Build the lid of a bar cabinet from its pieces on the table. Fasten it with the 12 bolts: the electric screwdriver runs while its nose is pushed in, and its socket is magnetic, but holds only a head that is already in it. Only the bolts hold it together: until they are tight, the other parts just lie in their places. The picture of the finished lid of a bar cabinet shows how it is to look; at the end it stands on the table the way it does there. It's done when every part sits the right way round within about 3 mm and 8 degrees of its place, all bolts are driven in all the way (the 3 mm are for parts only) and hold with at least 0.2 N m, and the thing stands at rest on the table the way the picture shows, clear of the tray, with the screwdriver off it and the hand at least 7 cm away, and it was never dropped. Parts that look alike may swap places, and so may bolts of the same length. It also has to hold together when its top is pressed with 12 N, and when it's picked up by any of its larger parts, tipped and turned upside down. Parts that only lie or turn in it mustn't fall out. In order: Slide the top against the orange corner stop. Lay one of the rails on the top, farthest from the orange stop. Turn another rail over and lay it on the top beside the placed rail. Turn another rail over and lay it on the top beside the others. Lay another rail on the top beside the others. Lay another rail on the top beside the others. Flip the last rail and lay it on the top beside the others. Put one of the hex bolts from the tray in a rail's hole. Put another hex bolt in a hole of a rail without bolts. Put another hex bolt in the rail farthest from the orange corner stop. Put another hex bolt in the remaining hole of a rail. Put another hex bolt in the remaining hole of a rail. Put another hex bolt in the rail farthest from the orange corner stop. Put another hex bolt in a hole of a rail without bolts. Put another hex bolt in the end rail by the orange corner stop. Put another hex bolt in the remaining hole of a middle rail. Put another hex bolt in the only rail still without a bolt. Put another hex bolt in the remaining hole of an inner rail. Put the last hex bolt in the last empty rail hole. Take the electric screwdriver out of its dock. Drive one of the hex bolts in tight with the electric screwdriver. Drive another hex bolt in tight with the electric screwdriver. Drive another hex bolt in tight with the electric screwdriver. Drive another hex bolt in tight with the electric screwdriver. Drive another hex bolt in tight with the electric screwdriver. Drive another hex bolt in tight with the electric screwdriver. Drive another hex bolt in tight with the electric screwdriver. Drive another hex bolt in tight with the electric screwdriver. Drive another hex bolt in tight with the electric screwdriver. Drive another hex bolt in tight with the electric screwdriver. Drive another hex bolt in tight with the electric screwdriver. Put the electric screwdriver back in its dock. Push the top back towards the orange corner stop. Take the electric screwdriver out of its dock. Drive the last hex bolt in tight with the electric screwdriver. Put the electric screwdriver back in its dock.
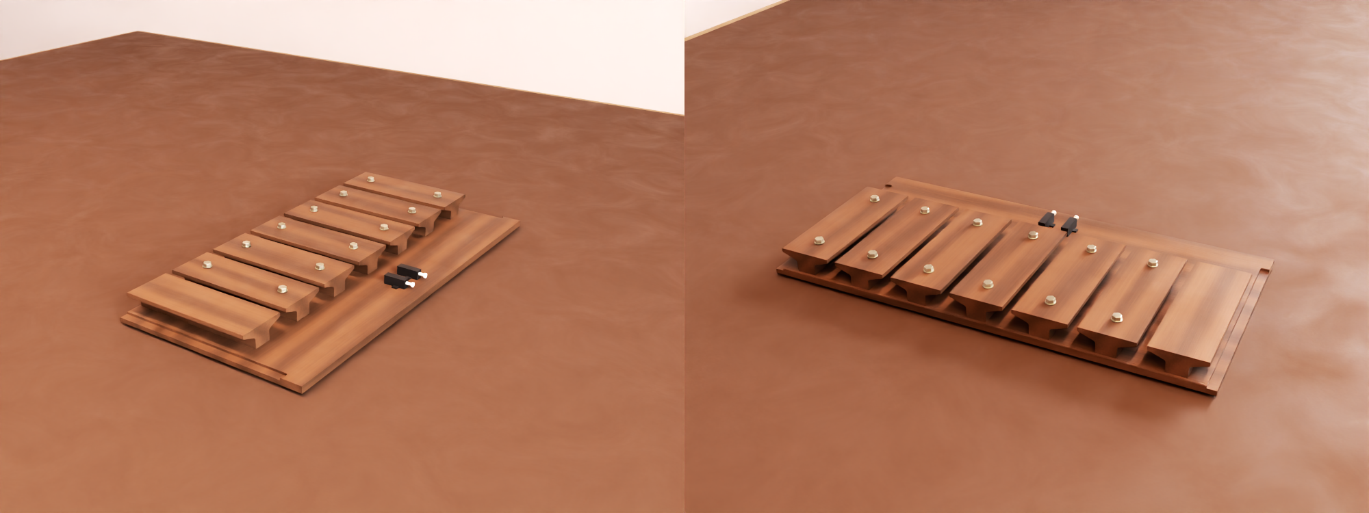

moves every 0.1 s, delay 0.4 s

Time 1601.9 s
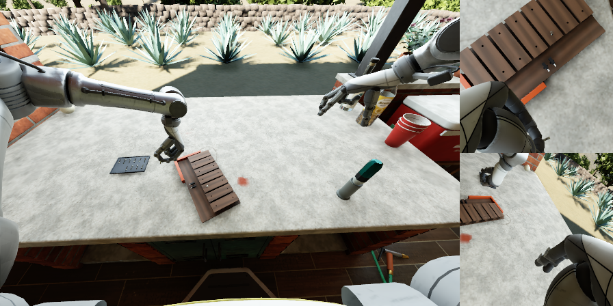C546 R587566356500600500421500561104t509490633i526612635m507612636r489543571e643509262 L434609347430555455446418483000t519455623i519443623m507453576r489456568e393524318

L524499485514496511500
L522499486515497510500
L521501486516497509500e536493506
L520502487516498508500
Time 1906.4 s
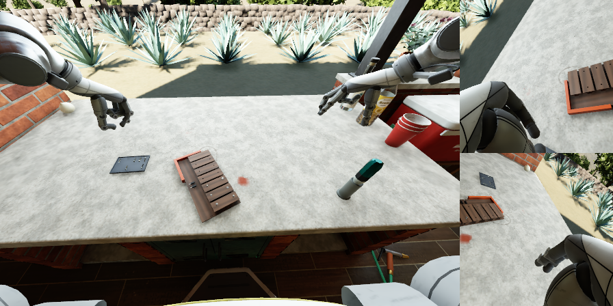C546 R587566356500600500421500562104t509490633i526612635m507612636r489543571e643509263 L410570347488599488449484416002t518462622i519436624m507453580r489457571e354510259

hold
hold
hold
hold
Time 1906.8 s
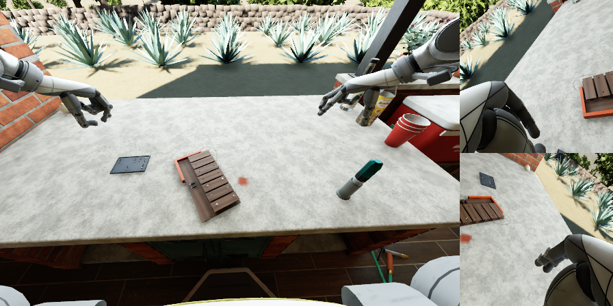C546 R587566356500600500421500562104t509490633i526612635m507612636r489543571e643509263 L399567349500600499448499415002t518462622i519436624m507453580r489457571e350514247

B500499500
B500492500
B500481500
L503498499 B499469500
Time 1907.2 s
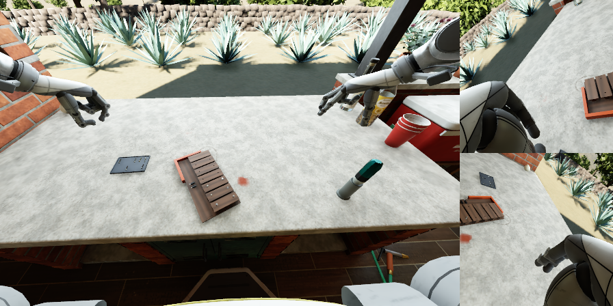C546 R587566356500600500421500562104t509490633i526612635m507612636r489543571e643509263 L398567349500600500448500415002t518462622i519436624m507453580r489457571e350514247

B499459500
B499450500
B499443500
B499438500
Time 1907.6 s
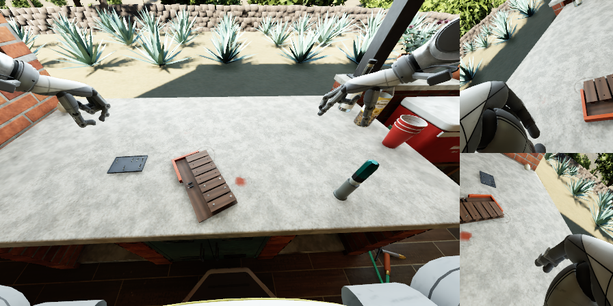C546 R588566356501600500421500561104t509490633i526612635m507612636r489543571e643509263 L398567349501600500448500415002t518462622i519436624m507453580r489457571e350514247

B499436500
B499436500
B499437500
B500441500
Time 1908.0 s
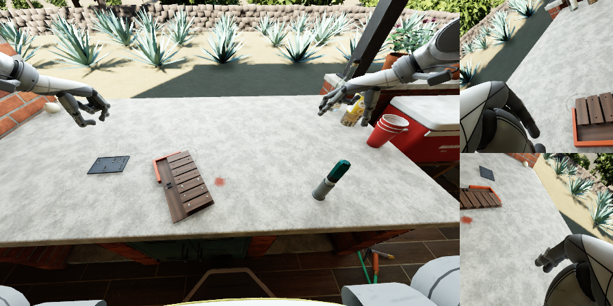C546 R588566356500600500421500562104t509490633i526612635m507612636r489543571e640509263 L398567349500600500448500415002t518462622i519436624m507453580r489457571e347514247

B500448499
B499457499
B499467500
B500478500
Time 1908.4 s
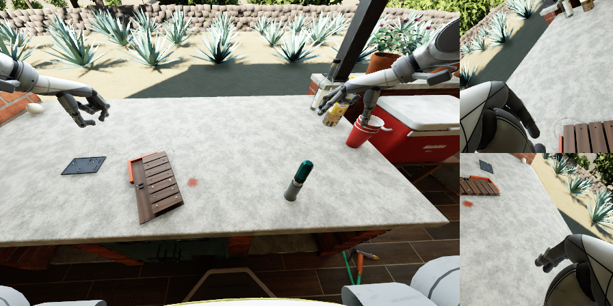C546 R587566356500600500421500561104t509490633i526612635m507612636r489543571e639509263 L398567349500600500448500415002t518462622i519436624m507453580r489457571e347514247

B500490500
hold
hold
hold
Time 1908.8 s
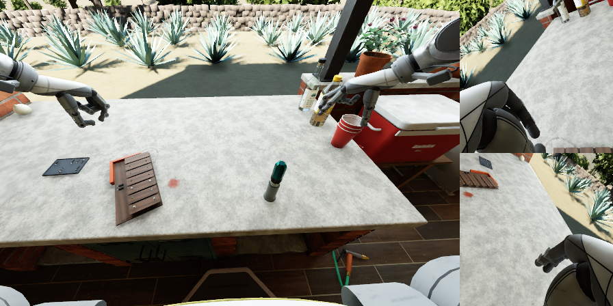C546 R587566356499600500421500562104t509490633i526612635m507612636r489543571e640509263 L397566349500600500448500415002t518462622i519436624m507453580r489457571e348514246

hold
hold
hold
hold
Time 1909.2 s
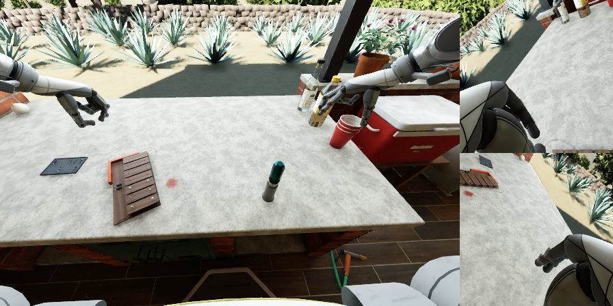C546 R587566356500600500421500561104t509490633i526612635m507612636r489543571e643509263 L398567349500600500448500415002t518462622i519436624m507453580r489457571e351514247

hold
hold
hold
hold
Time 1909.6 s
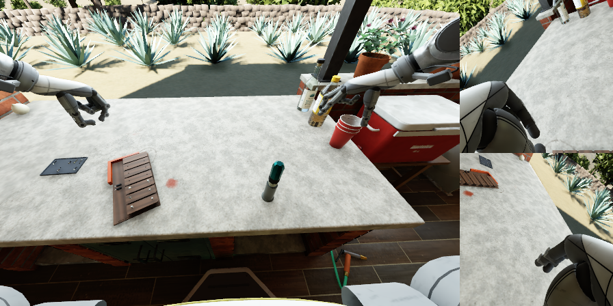C546 R587566356500600500421500562104t509490633i526612635m507612636r489543571e643509263 L398567349500600500448500415002t518462622i519436624m507453580r489457571e350514247

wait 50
L497501499500498500500
L493503499500495500500
L487505499501490499500
L482508499501486499500
L478510499501483499500
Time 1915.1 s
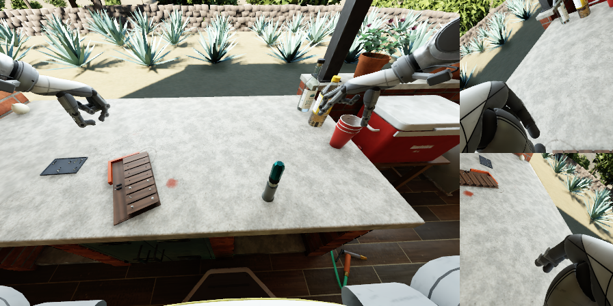C546 R587566356500600500421500562104t509490633i526612635m507612636r489543571e643509263 L398567349500600500448500415002t518462622i519436624m507453580r489457571e350514247

L475511499501482499500
L475512499501482499500
L475512499502481499500i500501500
L475512499502481499500
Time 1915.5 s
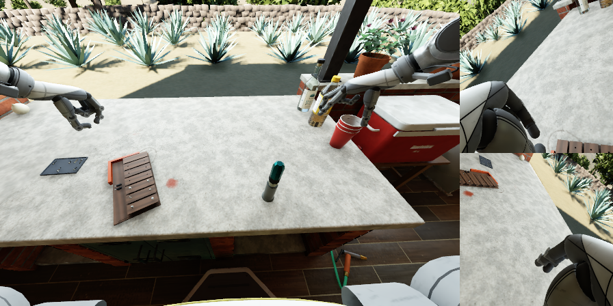C546 R587566356500600500421500561104t509490633i526612635m507612636r489543571e643509263 L391570349501600501463501407002t518462622i519436624m507453580r489457571e350515244

L475512498501481499500
L475512498501481500500
L475512498502482500500t500499500
L476513499502482499500
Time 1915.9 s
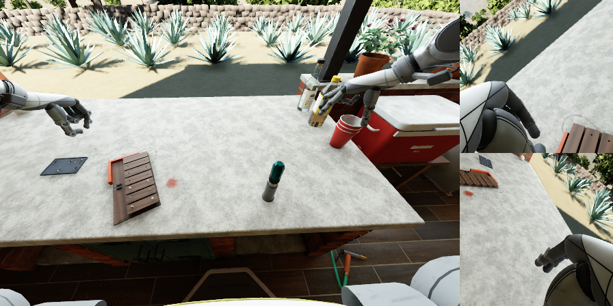C546 R587566356500600500421500562104t509490633i526612635m507612636r489543571e643509263 L380575349503600503491503400001t518462622i519436624m507453580r489457571e349517239

L476514499501481499500
L475514499501481499500
L476513500501482499500
L477513500501482500500
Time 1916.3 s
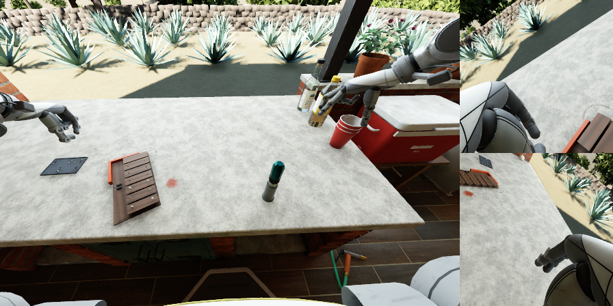C546 R587566356500600500421500562104t509490633i526612635m507612636r489543571e643509263 L371580349504600505516504401001t518462622i519437624m507453580r489457571e348519236

L477514499501481500500
L477514499501481499500
L476515499501482499500
L476515499501482500500
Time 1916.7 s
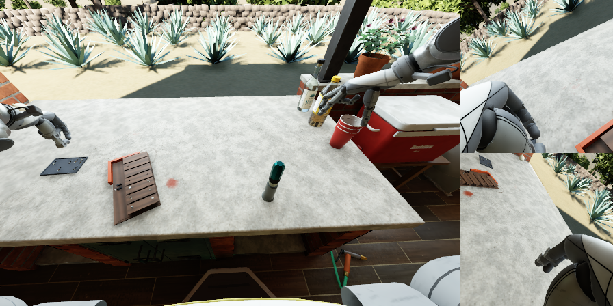C546 R587566356500600500421500562104t509490633i526612635m507612636r489543571e643509263 L360586350504600507543505410000t518461622i519437624m507453580r489457571e348520236

L476515498501481500500
L476515498501481499500
L476516499502481499500
L476517499501481500500e501501518
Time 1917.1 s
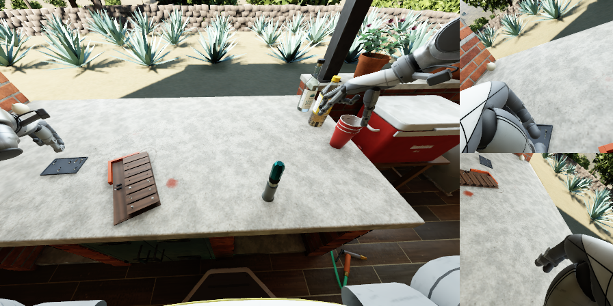C546 R587566356500600500421500562104t509490633i526612635m507612636r489543571e643509263 L348594350504599510569505428000t518461622i519437624m507453580r489457571e348521240

L477518500501482499500
L477517500501482499500
L476517499501481500500
L476517499501481500500
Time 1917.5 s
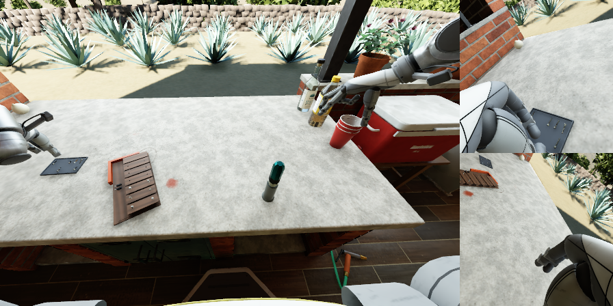C546 R587566356500600500421500562104t509490633i526612635m507612636r489543571e643509263 L336602350502599512587504451000t518461622i519437624m507453580r489457571e348522245

L477518500501482499500
L477518500501482499500
L477517500501481500500
L477518499501482500500e506509526
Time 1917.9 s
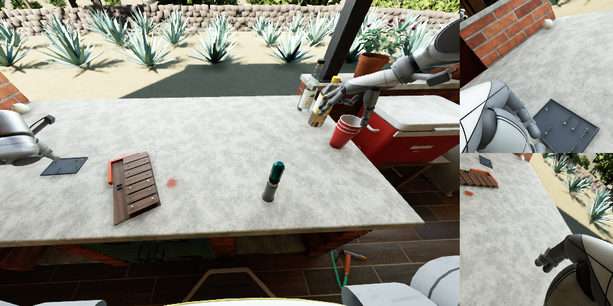C546 R587566356500600500421500562104t509490633i526612635m507612636r489543571e643509263 L325610350500599514597503477000t518461622i519437624m507453580r489457571e348524253

L478518498501483499500
L483519498500487500500
L489522498500491500500
L495518499500495500500
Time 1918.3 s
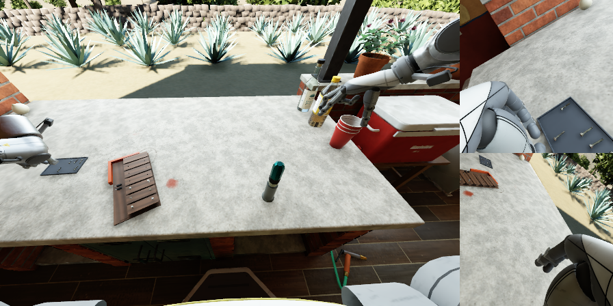C546 R587566356500600500421500562104t509490633i526612635m507612636r489543571e643509263 L315618351498599515600501505000t518461622i519437624m507453580r489457571e349528261

L499512499
L501506499
hold
hold
